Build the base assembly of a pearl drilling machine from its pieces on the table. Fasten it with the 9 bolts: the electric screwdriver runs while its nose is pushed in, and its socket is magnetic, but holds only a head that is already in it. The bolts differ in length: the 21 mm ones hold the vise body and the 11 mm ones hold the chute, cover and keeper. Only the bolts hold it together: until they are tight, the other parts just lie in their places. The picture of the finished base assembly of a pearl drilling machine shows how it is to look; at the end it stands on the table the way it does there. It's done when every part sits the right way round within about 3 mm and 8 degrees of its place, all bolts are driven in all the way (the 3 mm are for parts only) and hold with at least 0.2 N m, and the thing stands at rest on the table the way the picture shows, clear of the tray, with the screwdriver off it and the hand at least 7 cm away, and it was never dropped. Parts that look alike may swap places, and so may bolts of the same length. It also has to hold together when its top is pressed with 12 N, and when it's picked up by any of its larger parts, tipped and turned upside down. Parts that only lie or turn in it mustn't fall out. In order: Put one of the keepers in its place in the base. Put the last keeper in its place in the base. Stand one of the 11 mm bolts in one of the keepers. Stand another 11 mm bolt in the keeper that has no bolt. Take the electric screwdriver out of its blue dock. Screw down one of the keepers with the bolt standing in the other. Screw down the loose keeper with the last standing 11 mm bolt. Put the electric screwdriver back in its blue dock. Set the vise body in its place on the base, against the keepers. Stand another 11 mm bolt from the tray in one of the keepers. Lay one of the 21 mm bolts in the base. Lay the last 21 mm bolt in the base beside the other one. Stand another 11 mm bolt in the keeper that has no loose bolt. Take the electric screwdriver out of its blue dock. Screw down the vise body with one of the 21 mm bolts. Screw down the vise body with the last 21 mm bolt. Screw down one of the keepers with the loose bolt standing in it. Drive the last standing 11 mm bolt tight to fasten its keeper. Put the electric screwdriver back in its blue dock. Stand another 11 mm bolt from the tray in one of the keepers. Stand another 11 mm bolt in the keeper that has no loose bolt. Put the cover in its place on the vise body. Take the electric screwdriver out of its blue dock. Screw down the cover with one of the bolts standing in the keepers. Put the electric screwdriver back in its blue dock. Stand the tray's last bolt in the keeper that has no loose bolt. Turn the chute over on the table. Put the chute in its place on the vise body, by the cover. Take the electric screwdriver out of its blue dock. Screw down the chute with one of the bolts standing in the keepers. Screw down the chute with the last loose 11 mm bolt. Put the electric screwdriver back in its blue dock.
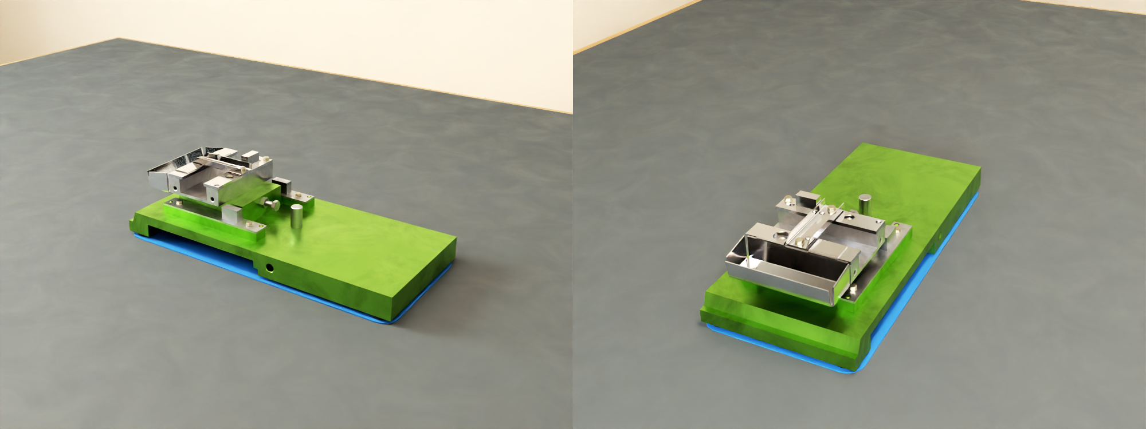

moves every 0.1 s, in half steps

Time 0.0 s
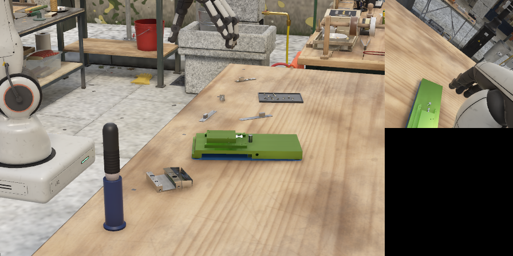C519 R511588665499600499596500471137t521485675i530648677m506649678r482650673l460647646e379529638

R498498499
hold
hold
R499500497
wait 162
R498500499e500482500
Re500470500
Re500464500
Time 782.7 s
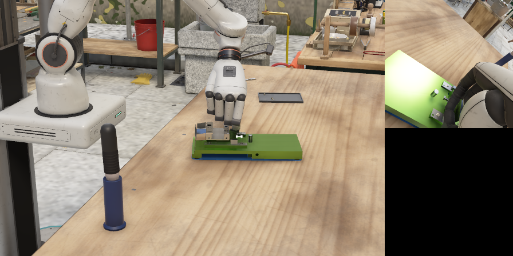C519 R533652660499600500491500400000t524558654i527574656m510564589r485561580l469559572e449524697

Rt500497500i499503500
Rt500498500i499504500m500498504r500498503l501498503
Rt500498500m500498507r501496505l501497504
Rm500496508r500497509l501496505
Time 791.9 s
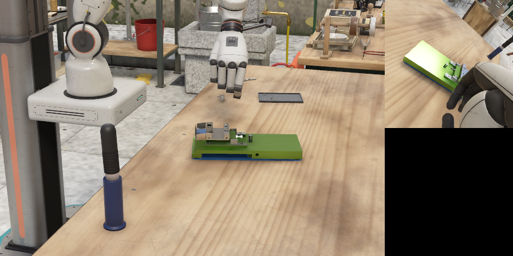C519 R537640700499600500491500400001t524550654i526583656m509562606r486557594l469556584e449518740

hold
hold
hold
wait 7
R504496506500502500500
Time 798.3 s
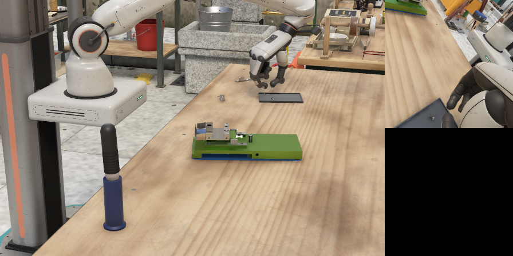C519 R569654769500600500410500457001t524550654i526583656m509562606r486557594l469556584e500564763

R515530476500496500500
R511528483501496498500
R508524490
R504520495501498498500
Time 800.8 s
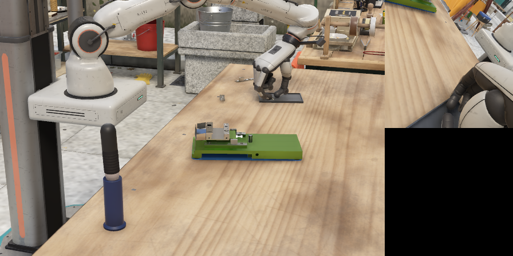C519 R572662765500600501411500455001t524550654i526583656m509562606r486557594l469556584e502570761

R500500500
R500502500
R500504500
R500504500
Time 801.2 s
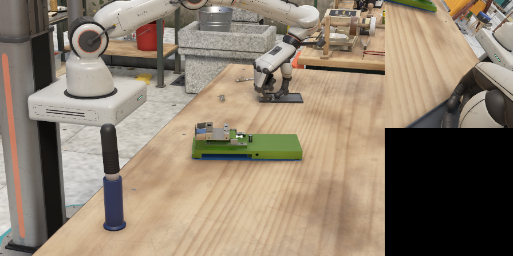C519 R573663766500600501411500455001t524550654i526583656m509562606r486557594l469556584e503571762

R498502499
R498498499
hold
hold
Ri499501501
hold
hold
hold
hold
hold
Ri499502501
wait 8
Rt500503501i500498501
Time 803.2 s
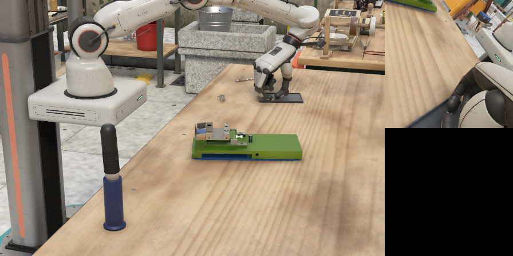C519 R573663766500600501411500455001t524550654i525583657m509562606r486557594l469556584e503571762

R497498497t500505500i500495500
hold
Rt500504500i501495500
Rt500503500i500495500
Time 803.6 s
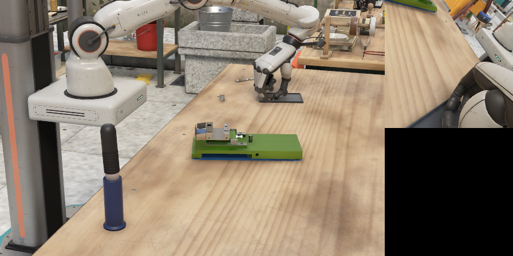C519 R573663765500600501411500455000t524556655i526577657m509562605r486557594l469556584e503571762

Rt500503500i500495500
Rt500499500i500499500
Rt501502499i501497499m500500499r500500499l501500499
R498500499t501505497i501495497m500499495r500500496l501501496
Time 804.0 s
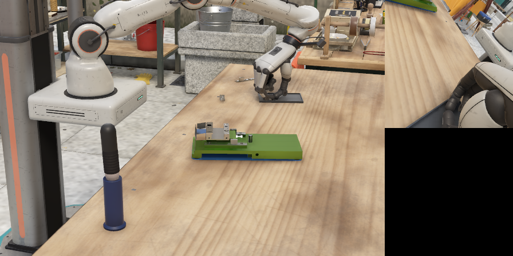C519 R573663765500600501411500455000t524557654i527575657m509562605r486557593l470556584e503571762

Rt501506497i501494497r500500496
Ri500496498m500500495r500500496l501501496
Ri501496498m500500495r500500496l501501497
Rt501505498r500501496l501501497
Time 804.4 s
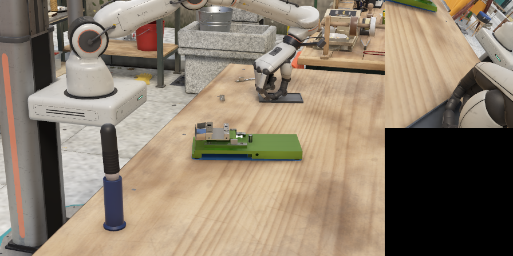C519 R573663766500600501411500455000t525557654i527574656m509562597r486558587l470557578e503571762

Rm500500496r500501496l500501497
Rm500500496r500501496l500500497
Rm500500496r500501496l500501497
R498496499m500501496r499501496l500501497
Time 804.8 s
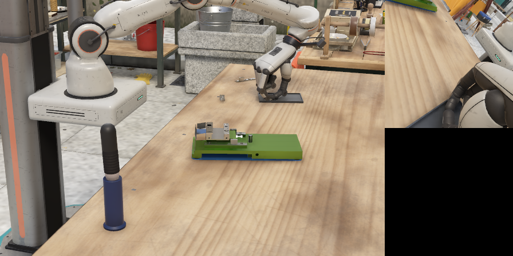C519 R573663766500600501411500455000t525558654i527574656m509562592r486559582l470559575e503571762

R498484499m500501497l500501497
R497474501m500502498r499502498
R497472501m500502498
R497480501r500502499
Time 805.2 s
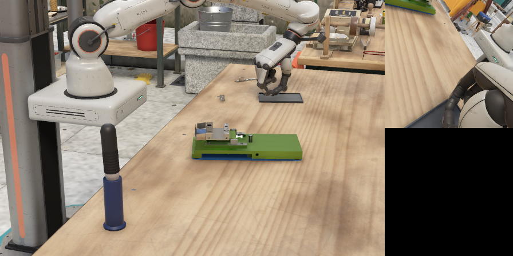C519 R573658766500600501411501455000t525558654i527574656m509564589r485560580l469559572e502569761

R498488499
hold
hold
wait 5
R497494497
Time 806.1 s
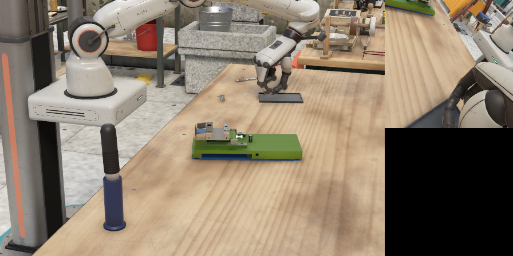C519 R573657766500600501411500455000t525558654i527574656m509564589r486561580l469559572e502569762

R498476484
R501456466500498500500
R502446438500492500500
R501450416500486500500
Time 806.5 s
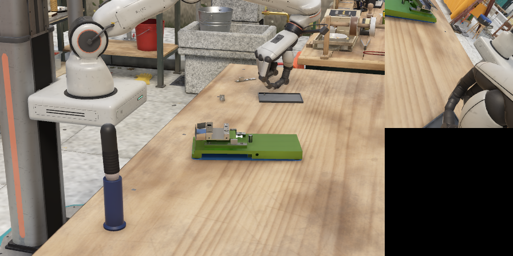C519 R573650759500600501412501452000t525558654i527574656m509564589r486561580l469559572e501564758

R495458403500482500500
R493468399497480501500
R491476398497478501500
R489480398497478501500
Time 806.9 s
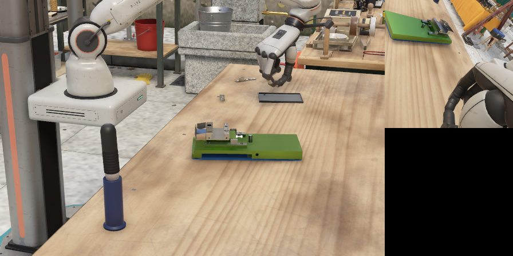C519 R572643737500600501420501440000t525558654i527574656m509564589r486561580l469559572e496553750

R484482400498478499500
R481484396498476499500
R477484395498476499500t501505497
R473486395497474501500
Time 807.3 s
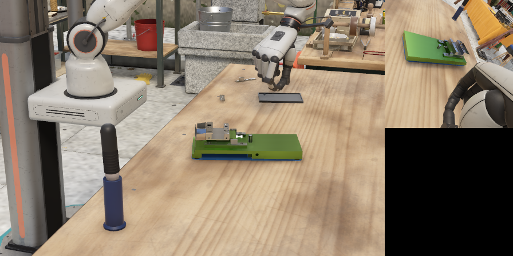C519 R569639714500600502432502426000t525558654i527574656m509564589r486561580l469559572e488543742

R468488402497474501500
R463490402498476499500
R460490405498476499500
R456490408496476500500
